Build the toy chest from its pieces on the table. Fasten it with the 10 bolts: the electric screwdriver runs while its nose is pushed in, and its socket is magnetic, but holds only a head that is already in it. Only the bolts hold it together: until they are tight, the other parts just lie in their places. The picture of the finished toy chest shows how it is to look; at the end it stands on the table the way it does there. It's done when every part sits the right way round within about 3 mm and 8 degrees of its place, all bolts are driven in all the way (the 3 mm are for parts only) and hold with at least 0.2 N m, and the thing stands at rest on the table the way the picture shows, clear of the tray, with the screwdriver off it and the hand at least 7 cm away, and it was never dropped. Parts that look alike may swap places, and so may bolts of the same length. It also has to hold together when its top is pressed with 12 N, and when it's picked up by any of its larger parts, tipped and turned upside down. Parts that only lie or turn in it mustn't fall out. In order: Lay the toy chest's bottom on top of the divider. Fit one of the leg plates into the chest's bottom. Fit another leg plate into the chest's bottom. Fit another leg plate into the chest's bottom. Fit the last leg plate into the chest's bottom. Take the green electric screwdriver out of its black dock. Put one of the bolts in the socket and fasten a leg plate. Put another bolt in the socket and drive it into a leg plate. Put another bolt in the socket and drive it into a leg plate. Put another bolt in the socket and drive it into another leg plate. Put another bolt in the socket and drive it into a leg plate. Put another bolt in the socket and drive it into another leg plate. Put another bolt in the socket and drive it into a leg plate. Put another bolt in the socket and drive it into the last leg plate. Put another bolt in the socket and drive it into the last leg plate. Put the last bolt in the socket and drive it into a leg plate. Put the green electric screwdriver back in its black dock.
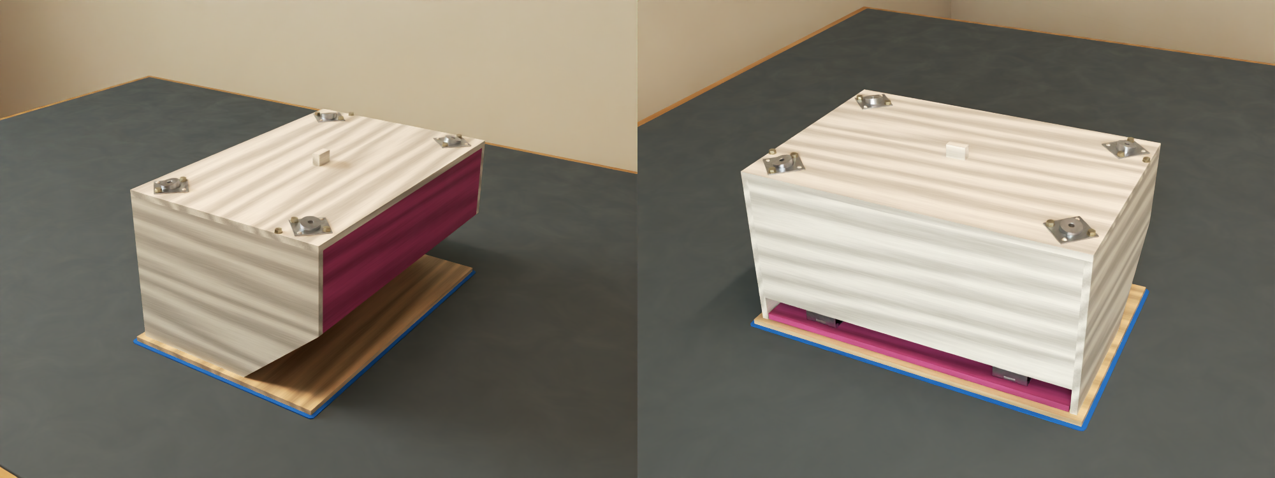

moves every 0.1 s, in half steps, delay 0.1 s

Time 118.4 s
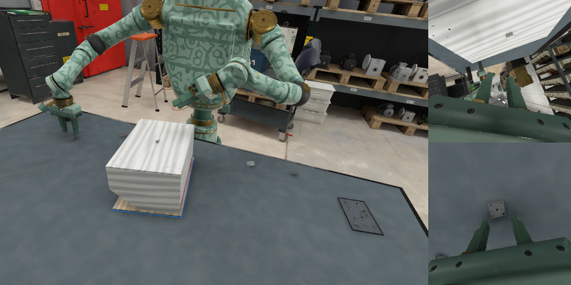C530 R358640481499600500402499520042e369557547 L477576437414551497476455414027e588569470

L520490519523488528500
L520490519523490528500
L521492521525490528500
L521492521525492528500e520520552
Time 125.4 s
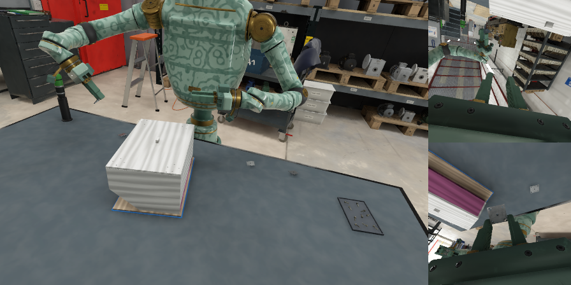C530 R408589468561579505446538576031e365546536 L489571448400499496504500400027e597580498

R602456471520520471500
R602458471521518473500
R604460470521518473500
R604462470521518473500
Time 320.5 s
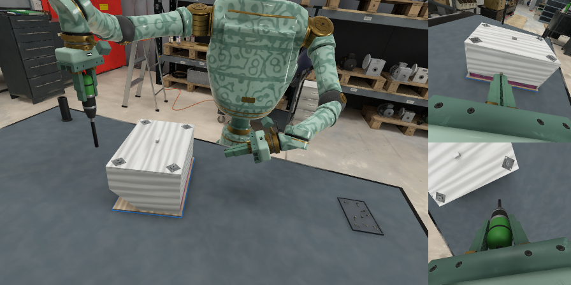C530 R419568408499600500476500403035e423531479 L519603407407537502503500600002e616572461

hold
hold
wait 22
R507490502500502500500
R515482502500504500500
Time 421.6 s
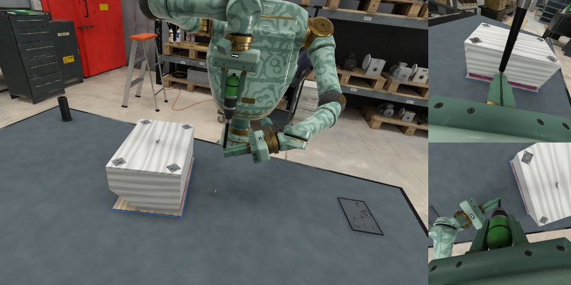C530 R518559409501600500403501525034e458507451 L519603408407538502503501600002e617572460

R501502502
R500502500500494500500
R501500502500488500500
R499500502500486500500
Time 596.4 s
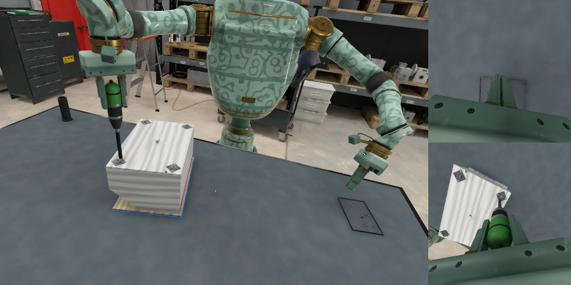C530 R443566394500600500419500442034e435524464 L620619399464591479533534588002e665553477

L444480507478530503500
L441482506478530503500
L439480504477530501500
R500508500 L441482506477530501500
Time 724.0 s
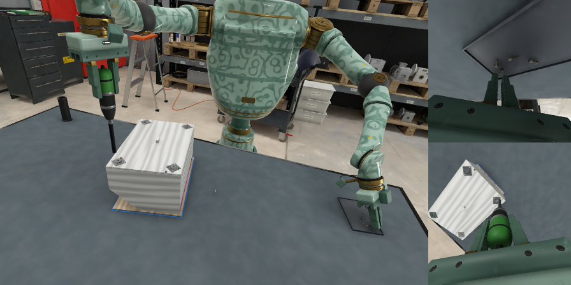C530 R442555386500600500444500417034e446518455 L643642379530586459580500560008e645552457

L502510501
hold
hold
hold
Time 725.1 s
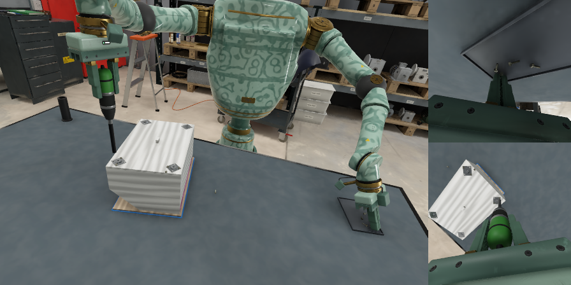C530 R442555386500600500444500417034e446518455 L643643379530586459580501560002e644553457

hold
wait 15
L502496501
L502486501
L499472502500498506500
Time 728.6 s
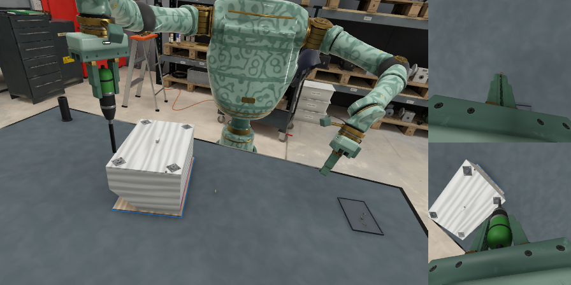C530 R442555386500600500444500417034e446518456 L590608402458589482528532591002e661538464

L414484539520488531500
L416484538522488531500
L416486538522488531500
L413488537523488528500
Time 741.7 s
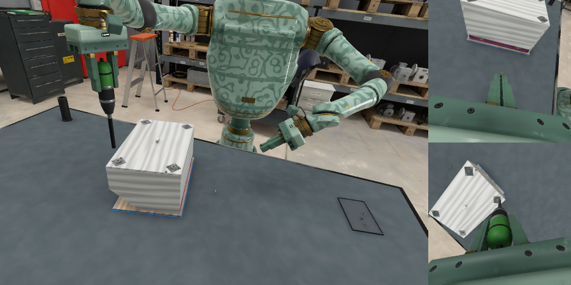C530 R442550386500600500444500417034e447515455 L550603419424564502503501600002e649549459

R501488502
hold
hold
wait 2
B500500498
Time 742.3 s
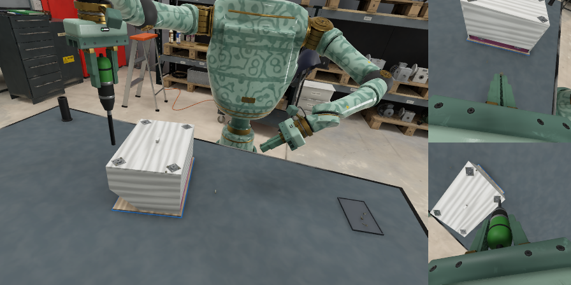C530 R442549386500600500444500417034e448514455 L550603419424564502503501600002e649549459

B500502489
B500504475
B500506460
B500508448
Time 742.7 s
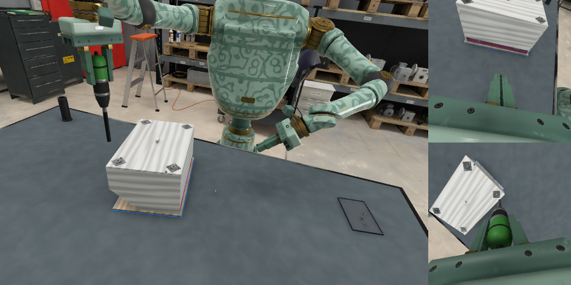C530 R434549393500600500438500421034e444514462 L544603419424564507510501599002e645549452

B500510438
B501511431
B501511427
B500511425
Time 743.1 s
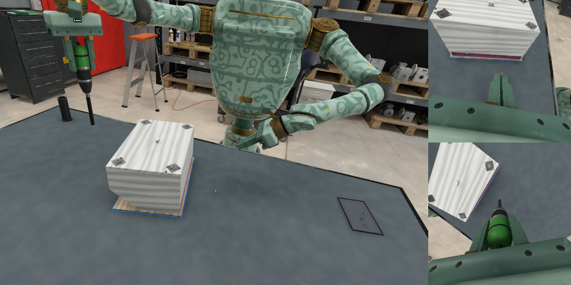C530 R413549417500600500424500435034e436514483 L526603421427564522529501596002e632549434

B500511428
B500511435
B500509444
B500507455
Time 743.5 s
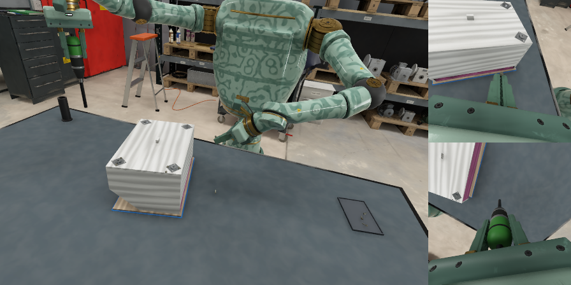C530 R398549445500600500413500451034e433514505 L509603427432565535547501588002e616549419

B500505469
B500502485
hold
hold
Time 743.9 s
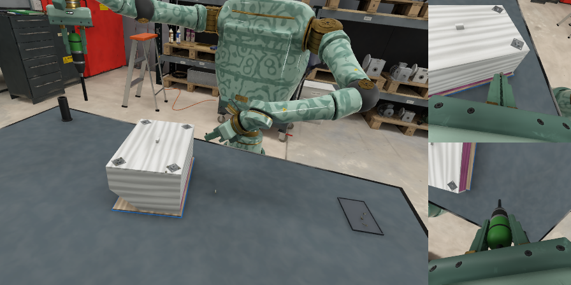C530 R394549454500600500410500456034e433514512 L504603430434565539552501585002e610549415

hold
hold
hold
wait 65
R504496501
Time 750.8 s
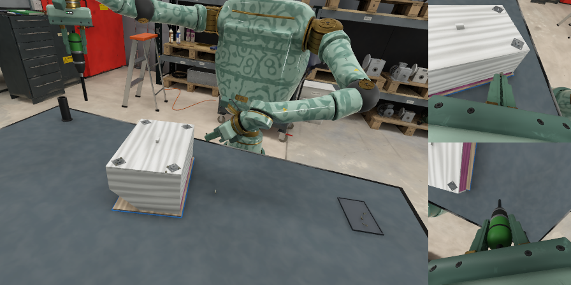C530 R394549454500600500410500456034e433514511 L504603429434564539552501585002e610549416

R514494498500504500500
R528492496500510500500
R551490491500518500500
R575488485500526500500
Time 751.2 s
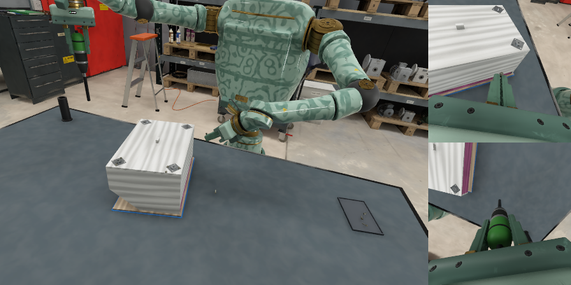C530 R400548453500600500407500463034e432515514 L504603429434564539552501585002e610549416

R595488481500534500500
R607488480499538498500
R613488478499538498500
R613490478501538498500
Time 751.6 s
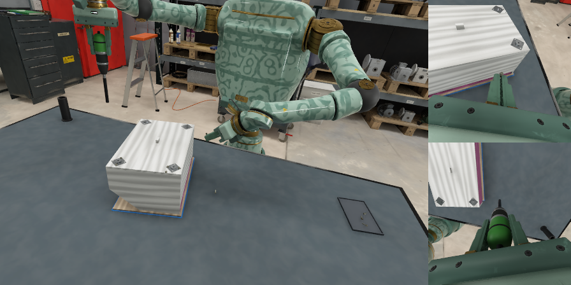C530 R421546448499600500401499488034e430513517 L504603429434564539552501585002e610549416

R613492478499540498500
R613492480500540500500
R613492480500538500500
R613492478499538498500e523478466
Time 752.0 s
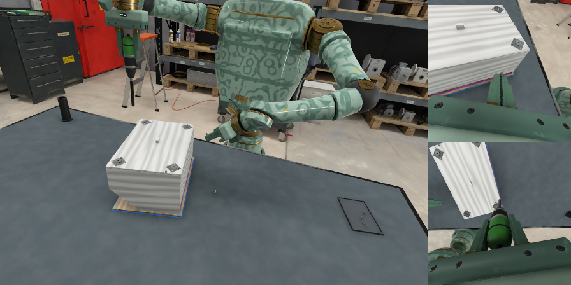C530 R445546444499600500401499516034e433507513 L504603430434564539552501585002e610549416

R614496478499540498500 Le500500500
R614498478500540500500
R614494478498538501500
R613502478499538498500e544484451
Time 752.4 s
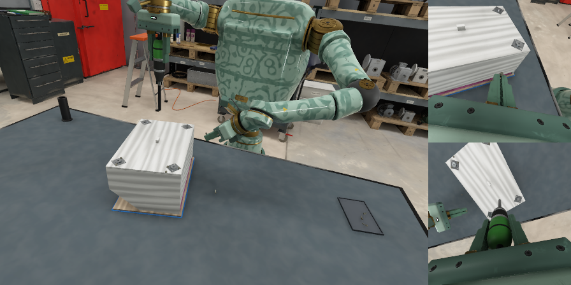C530 R469546439499600500410499544034e441501504 L504603430434564539552501585002e610549416

R611504474499540498500
R609508473498540499500
R606518478498538501500
R599522480500536500500
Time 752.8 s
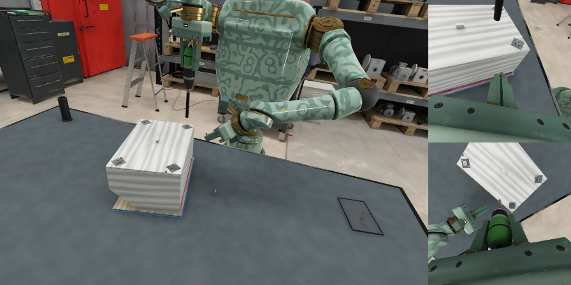C530 R495549433499600500428499570034e452497493 L504603429434564539552501585002e610549416

R573532486500530500500
R543534491498522499500
R520528496
R504516501
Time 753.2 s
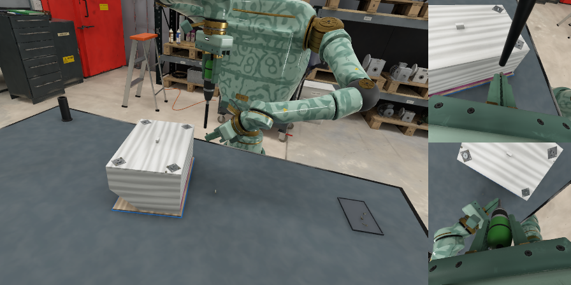C530 R503555431500600500438500578034e458499488 L504603429434564539552501585002e610549416

R501506502
R500502500
R500502500
hold
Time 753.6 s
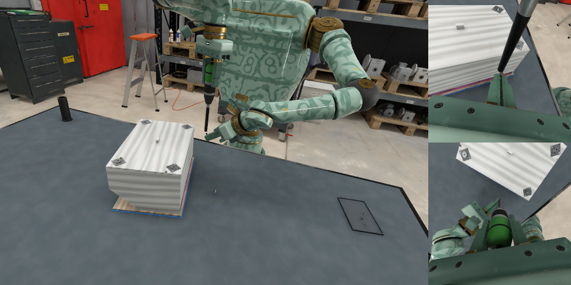C530 R503557431500600499438500578034e458500488 L505603429434564539552501585002e610549416

hold
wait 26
R503498503
R506500505
R506500505
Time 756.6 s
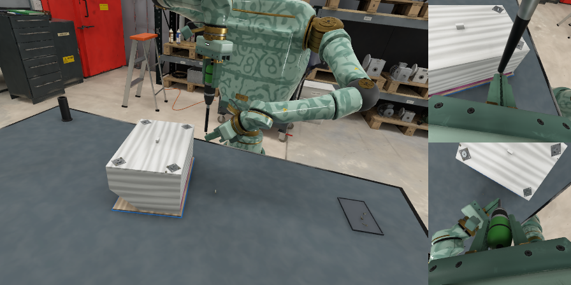C530 R503557432500600499438500578034e458500488 L504603429434564539552501585002e610549416

R506502505
R505504503
R502504501
R501504502500504500500
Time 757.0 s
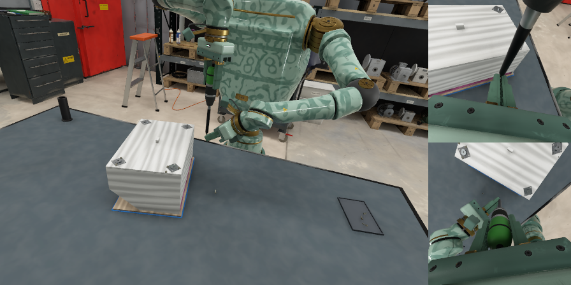C530 R504559432500600499438500578034e458501488 L504603429434564539552501585002e610549416

R501502502500508500500
R501500502500510500500
R501498502500510500500
R501498502500512500500
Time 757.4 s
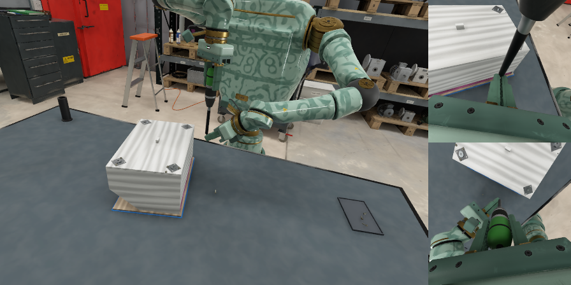C530 R504560432499600499443500582034e458500488 L505603429434564539552501585002e610549416

R501498502500512500500
R501498502500510500500
R500498500500510500500
hold
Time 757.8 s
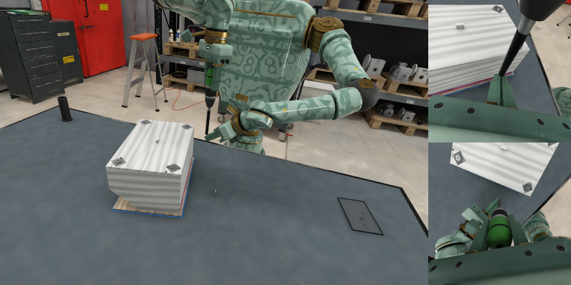C530 R504560432500600500451500587034e459499488 L505603429434565539552501585002e610549416

R501498502500504500500
hold
hold
hold
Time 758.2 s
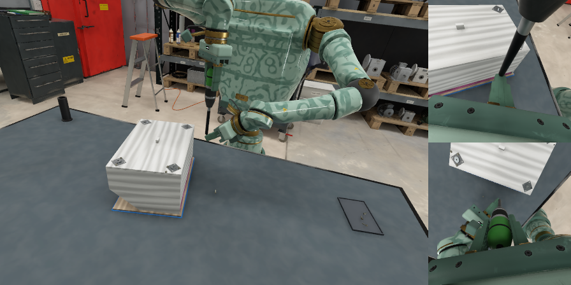C530 R504560432500600499452500587034e459499488 L504603429434565539552501585000e610549416

hold
hold
hold
R501498502
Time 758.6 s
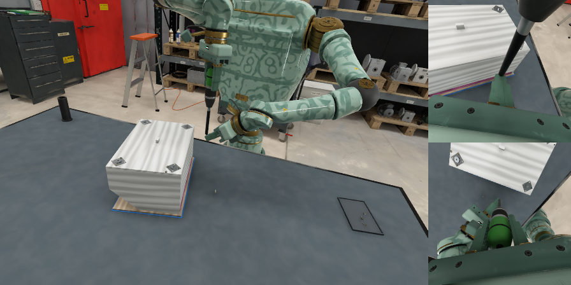C530 R504560432500600500452500587034e459499488 L504603429434565539552501585000e610549416

hold
hold
hold
hold
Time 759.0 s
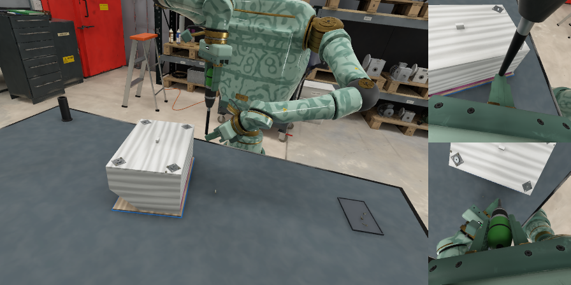C530 R504560432500600500451500587034e459499488 L504603429434565539552501585000e610549416

hold
R500496500 L501496502
hold
hold
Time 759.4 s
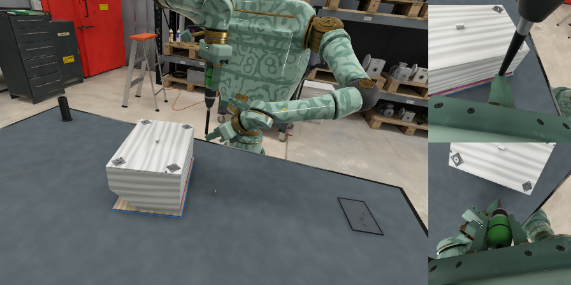C530 R504560432500600500451500587034e459499488 L505603429434565539552501585000e610549416

hold
hold
hold
hold
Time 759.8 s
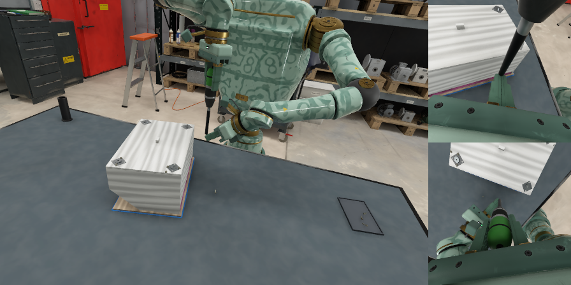C530 R504560432500600500452500587034e459499488 L505603429434565539552501585000e610548416

hold
hold
hold
L501498502
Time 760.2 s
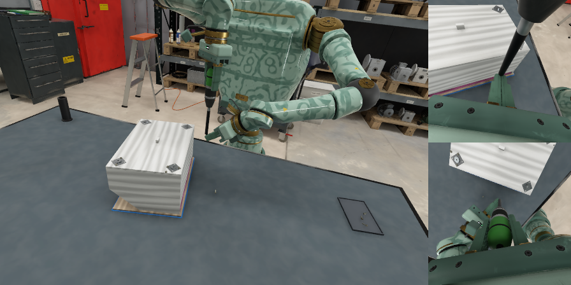C530 R504560432499600500451500587034e459499488 L505603429435565539552501585000e610548416

hold
hold
hold
hold
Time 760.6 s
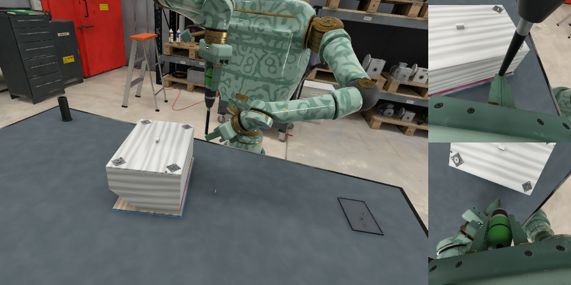C530 R504560432499600500451500587034e459499488 L505603429435565539552501585000e610548416

hold
hold
hold
hold
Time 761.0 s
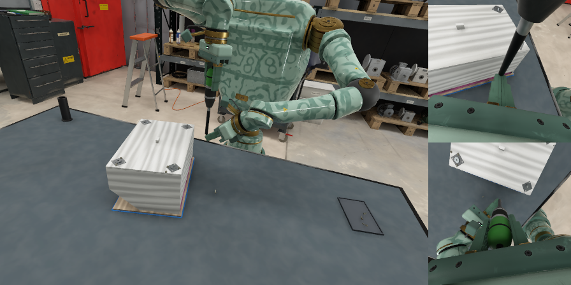C530 R504560432499600500451500587034e459499488 L505603429434565539552501585000e610549416

hold
hold
hold
hold
